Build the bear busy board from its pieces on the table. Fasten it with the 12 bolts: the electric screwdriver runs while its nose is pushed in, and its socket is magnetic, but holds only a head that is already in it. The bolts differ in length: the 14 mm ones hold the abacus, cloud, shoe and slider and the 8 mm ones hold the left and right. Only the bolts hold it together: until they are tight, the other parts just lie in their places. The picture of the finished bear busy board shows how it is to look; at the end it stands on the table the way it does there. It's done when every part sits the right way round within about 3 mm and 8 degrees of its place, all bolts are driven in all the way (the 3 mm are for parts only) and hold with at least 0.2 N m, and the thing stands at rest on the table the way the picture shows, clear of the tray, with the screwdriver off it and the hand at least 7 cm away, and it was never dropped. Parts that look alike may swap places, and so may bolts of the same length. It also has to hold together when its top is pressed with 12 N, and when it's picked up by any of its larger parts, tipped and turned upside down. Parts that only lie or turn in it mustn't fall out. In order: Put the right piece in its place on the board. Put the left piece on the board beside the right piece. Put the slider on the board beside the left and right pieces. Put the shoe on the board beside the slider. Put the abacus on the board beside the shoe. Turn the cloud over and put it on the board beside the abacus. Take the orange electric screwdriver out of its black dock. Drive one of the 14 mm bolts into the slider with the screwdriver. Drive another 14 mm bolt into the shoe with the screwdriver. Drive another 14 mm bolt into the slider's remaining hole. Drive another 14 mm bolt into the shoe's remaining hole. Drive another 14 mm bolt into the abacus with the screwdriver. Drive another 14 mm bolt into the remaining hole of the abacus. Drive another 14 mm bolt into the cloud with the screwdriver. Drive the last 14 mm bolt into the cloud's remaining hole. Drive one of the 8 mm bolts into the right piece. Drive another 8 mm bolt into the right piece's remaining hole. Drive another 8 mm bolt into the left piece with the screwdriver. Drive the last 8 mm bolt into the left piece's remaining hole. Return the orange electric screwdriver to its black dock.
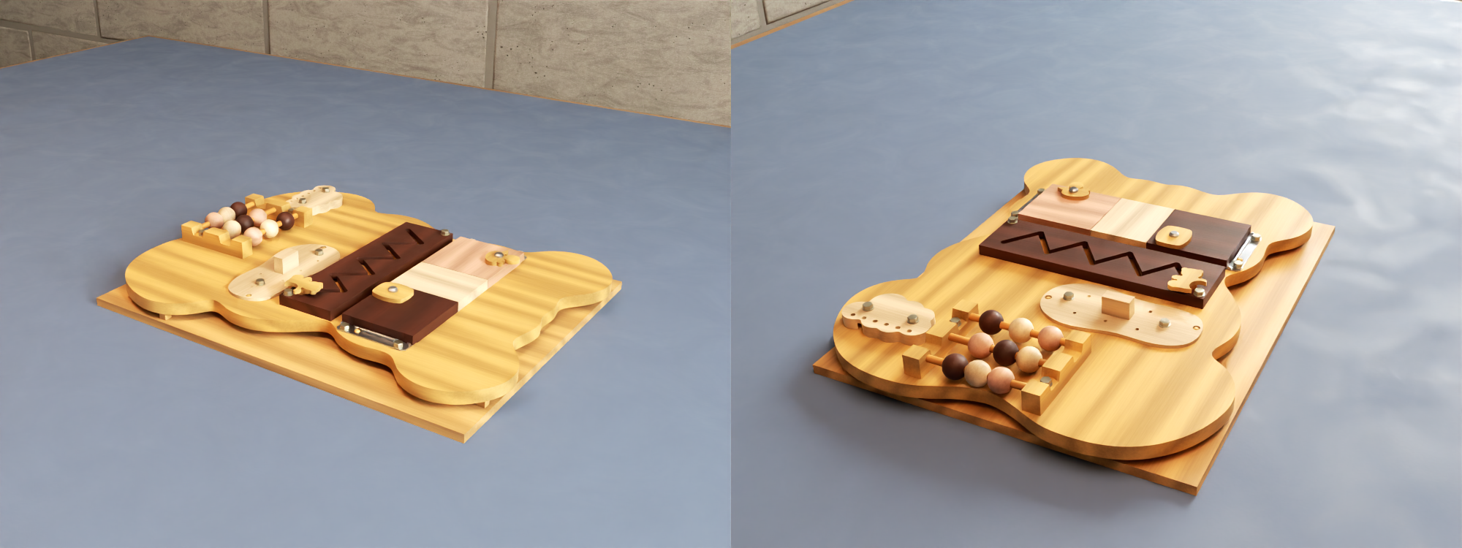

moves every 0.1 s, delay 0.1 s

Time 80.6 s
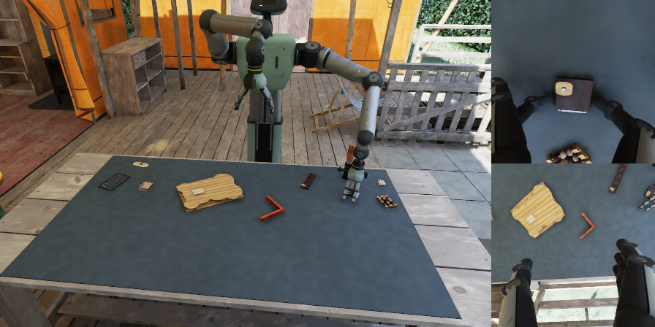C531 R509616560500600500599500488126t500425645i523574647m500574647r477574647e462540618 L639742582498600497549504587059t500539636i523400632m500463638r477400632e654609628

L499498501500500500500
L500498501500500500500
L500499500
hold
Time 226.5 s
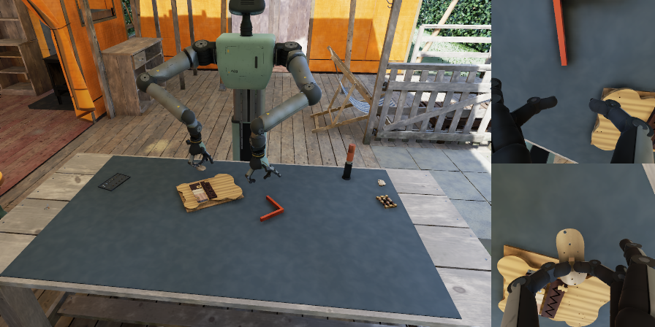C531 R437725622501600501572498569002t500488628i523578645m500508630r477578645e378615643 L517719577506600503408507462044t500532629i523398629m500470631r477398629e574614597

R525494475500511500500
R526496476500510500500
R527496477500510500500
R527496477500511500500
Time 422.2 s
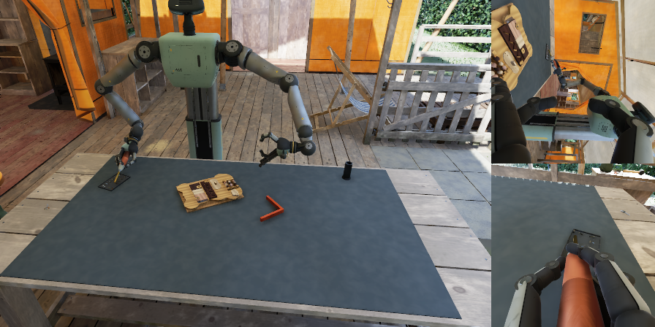C531 R327727631485546412402485509027t500482644i523499646m500527645r477501645e294637702 L517677591401500511500400500043t500531629i523400631m500470630r477398629e556617650

hold
hold
Rr500497498
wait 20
R500499500
R500500497
R500501493
R500503491
R499505491501500499500
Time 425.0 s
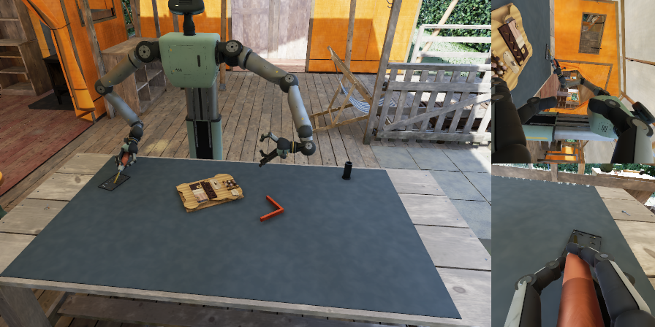C531 R328728629485546412402485509027t500482644i523499646m500527645r477501645e295637701 L517677591401500511500400500043t500531629i523400631m500470630r477398629e556617650

R499505493
R499504496r500498499
R500504498
R501504498
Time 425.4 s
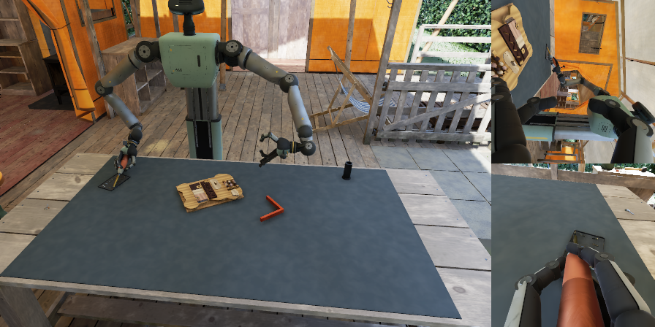C531 R327730626485546413401485509027t500482644i523499646m500527645r477501645e295638700 L517677591401500511500400500043t500531629i523400631m500470630r477398629e556617650

R502502497r500497499
R502500497
R502499497
R501499497
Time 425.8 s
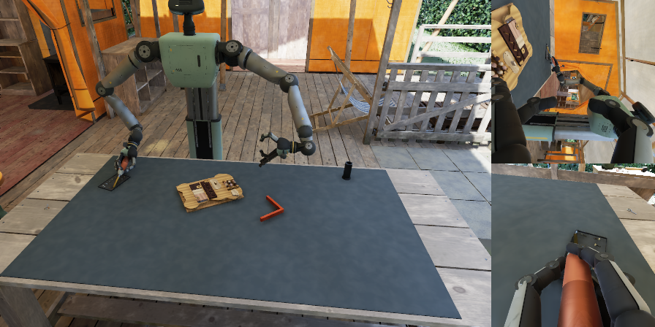C531 R328731624485546413401485509027t500482644i523499646m500527645r477501646e296639699 L517677591401500511500400500043t500531629i523400631m500470630r477398629e556617650

R500499498
R500499499i500499500
R500499500r500496498
hold
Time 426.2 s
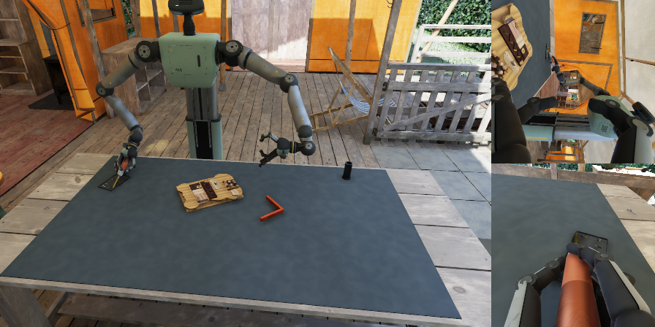C531 R328731623485546413402485509027t500482644i523498646m500527645r477501646e296639699 L517677591401500511500400500043t500531629i523400631m500470630r477398629e556617650

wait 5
R500499500
hold
R500500499
R500500499
hold
R500500499500499501500
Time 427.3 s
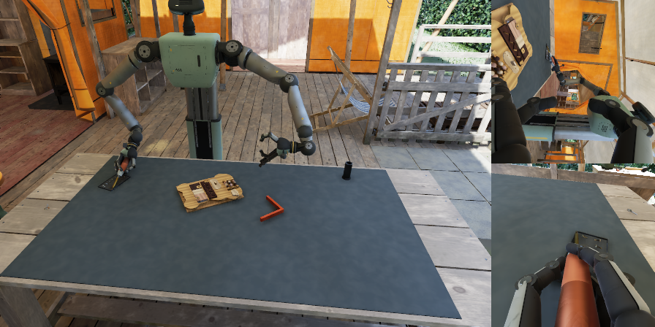C531 R328732623485546413402485509027t500482644i523498646m500527645r477501646e296640698 L517677591401500511500400500043t500531629i523400631m500470630r477398629e556617650

R500500499501496507500
R500500499503493513500
R500500500503492516500
R499500500503492517500
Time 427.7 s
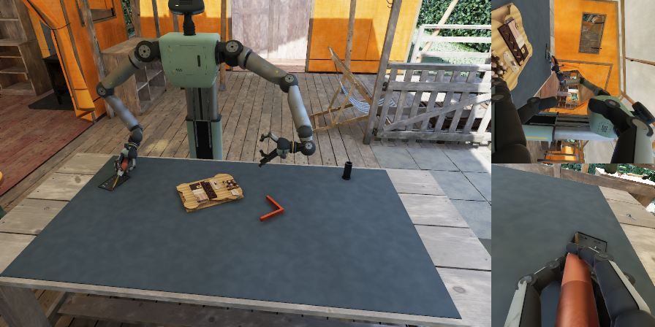C531 R328732623484546413404472502027t500482644i523498646m500527645r477501645e297640698 L517677591401500511500400500043t500531629i523400631m500470630r477398629e556617649

R499500499503492517500
R500500499503492517500r500497499
R500500500503492516500
R499500500503492516500
